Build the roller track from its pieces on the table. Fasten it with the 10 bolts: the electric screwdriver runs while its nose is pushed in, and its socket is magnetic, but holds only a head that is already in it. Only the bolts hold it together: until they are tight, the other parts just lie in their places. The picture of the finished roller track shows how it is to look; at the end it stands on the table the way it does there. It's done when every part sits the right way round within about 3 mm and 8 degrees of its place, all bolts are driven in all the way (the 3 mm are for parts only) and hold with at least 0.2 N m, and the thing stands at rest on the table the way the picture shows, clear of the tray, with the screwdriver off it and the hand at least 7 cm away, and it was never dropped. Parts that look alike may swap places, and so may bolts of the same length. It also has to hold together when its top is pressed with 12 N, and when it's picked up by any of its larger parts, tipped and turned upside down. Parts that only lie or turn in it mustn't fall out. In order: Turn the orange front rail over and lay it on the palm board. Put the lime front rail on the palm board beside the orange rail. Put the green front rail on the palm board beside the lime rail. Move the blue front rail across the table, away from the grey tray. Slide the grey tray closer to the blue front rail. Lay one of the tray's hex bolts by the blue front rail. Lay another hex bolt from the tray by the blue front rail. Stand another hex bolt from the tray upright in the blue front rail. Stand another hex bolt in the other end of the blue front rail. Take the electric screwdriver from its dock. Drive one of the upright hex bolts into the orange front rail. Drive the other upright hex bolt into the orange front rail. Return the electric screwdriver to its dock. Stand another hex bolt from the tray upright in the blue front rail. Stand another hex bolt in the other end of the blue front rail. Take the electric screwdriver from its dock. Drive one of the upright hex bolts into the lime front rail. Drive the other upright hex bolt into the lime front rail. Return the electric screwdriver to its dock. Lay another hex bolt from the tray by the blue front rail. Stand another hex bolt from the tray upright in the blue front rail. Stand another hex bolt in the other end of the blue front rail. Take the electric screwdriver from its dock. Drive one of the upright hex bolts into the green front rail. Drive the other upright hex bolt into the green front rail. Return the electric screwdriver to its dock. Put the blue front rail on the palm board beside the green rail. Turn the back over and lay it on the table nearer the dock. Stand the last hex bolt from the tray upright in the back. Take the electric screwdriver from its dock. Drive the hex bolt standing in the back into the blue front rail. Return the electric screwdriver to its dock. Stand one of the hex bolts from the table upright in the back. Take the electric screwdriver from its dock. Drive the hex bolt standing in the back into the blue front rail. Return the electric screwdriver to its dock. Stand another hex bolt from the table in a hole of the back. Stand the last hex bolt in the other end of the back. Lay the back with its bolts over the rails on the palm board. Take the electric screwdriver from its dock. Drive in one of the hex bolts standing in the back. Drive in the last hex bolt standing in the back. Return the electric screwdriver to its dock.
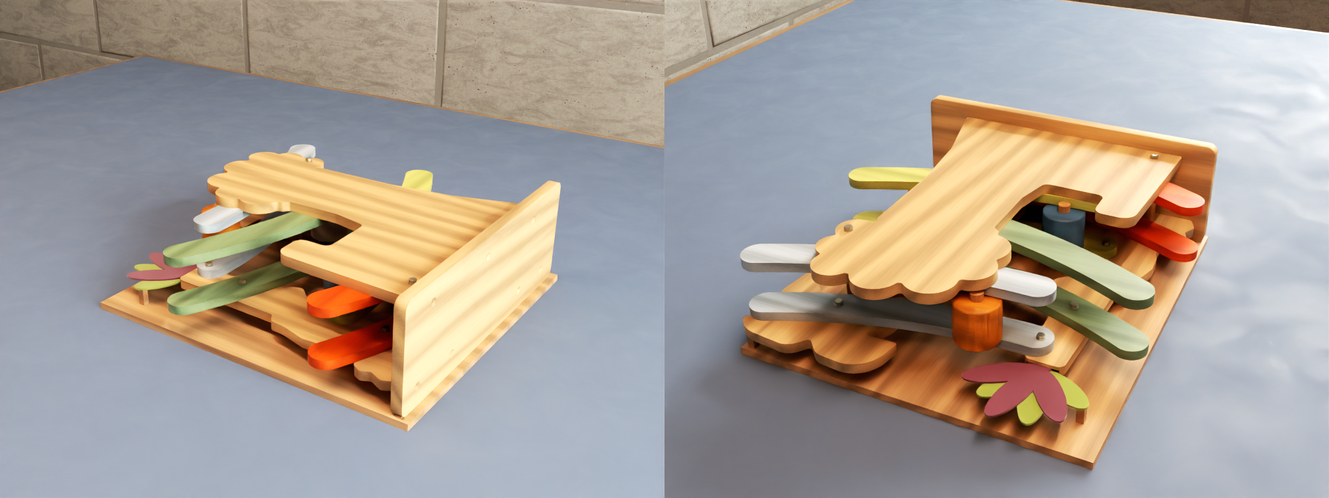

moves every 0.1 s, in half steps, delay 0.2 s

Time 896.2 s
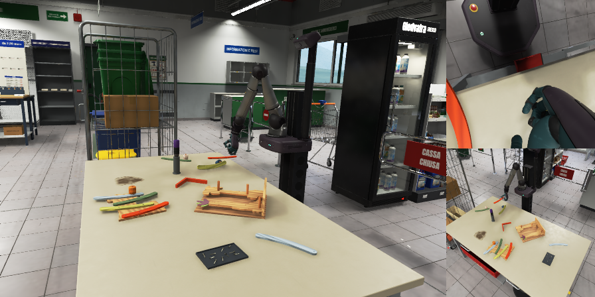C513 R510621780432568526550569448023t517520607i517573607m506543574r490541566l479539560e557487751

R516482530457516496500
R517484528457516496500
R518486531457518496500
R518488531457518496500
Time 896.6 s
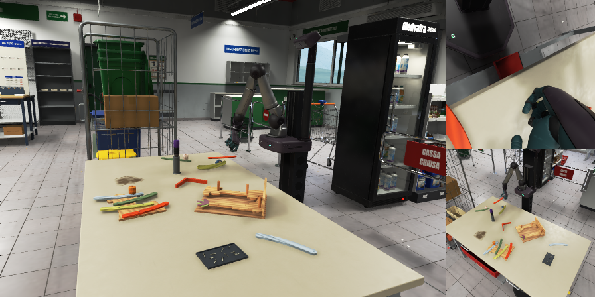C513 R512618784436575515546554430023t517520607i517573607m506543574r490541566l479539560e555487757

R520492532456520498500
R517496533458520499500
R519502534460522500500
R520508535461524501500
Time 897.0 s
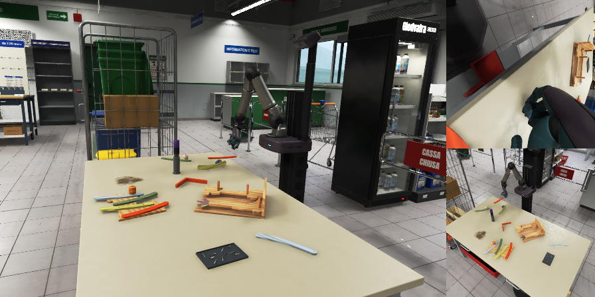C513 R516617790438579501537530412023t517520607i517573607m506543574r490541566l479539560e546491768

R525514538461524501500
R526532541466522501500
R525550545471520500500
R524568544480514501500
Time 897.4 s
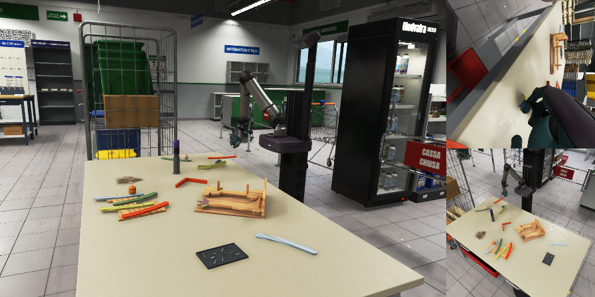C513 R520619796437577492524509403023t517520607i517573607m506543574r490541566l479539560e537499782

R523576541487510501500
R521570530
R517558521497502501500
R511540512
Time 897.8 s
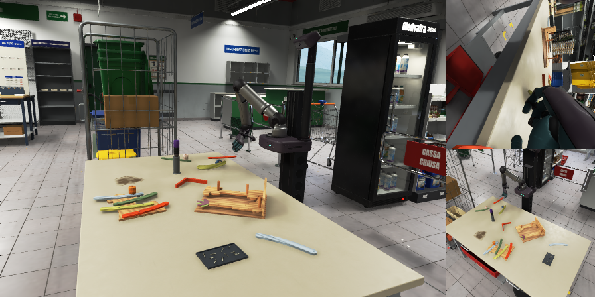C513 R523630802436576488517500402023t517520607i517573607m506543574r490541566l479539560e530510795

R507526507
hold
hold
hold
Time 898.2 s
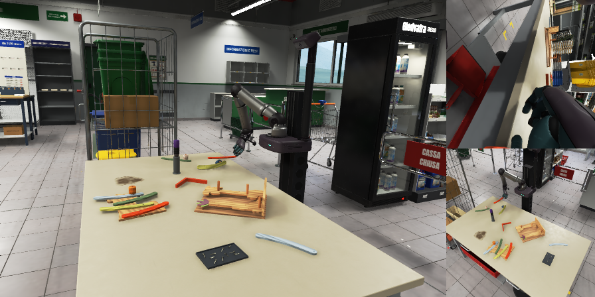C513 R525637804436576488517499401023t517520607i517573607m506543574r490541566l479539560e526519802

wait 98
R503496499
R503490502
R507476507501502498500
R513456516
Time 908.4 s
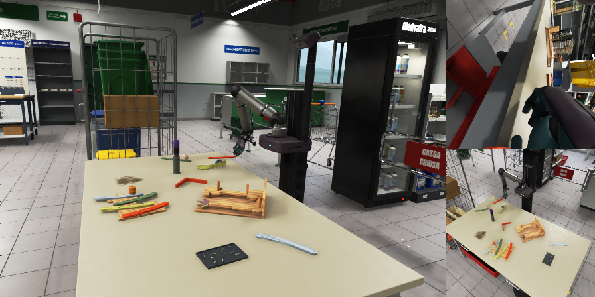C513 R525636804436576488517499401023t517520607i517573607m506543574r490541566l479539560e526519802

R520434525501502498500
R523416534501502498500
R525408543
R525410550
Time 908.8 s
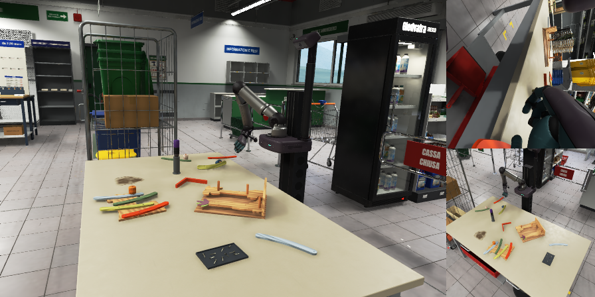C513 R527627808437577490516499401023t517520607i517573607m506543574r490541566l479539560e531511799

R524422551
R520438546499498502500
R516456537
R511474524498498503500
